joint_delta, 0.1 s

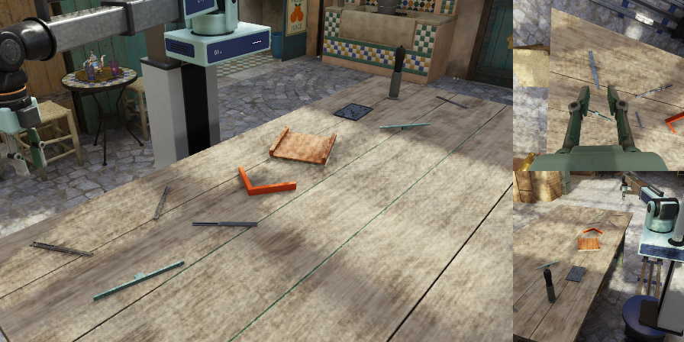R joints 65 91 238 238 0 -91 -85, 443 -849 201, 1 0 -100, -33 94 0, 30. Torso joints 680. Base. Camera 1288 -1081 610, -59 63 -50, 73 68 0

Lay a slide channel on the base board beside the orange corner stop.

R497461505505500539454500
